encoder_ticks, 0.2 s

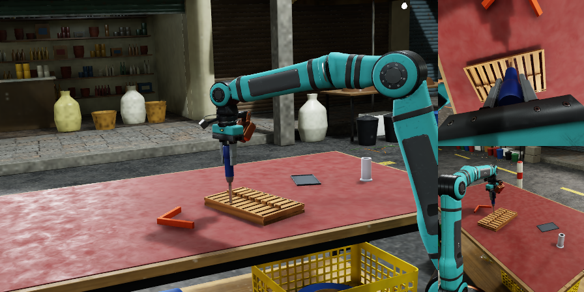R joints -25 11 89 0 79 108, 704 293 176, 0 0 -100, 99 12 0, 35. Base. Camera -666 1140 532, 85 -50 -19, -52 -85 -5
1769,2170,3066,2045,2950,3272,35,0,0,2048

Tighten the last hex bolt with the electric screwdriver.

1769,2171,3067,2044,2948,3273,25,0,0,2048
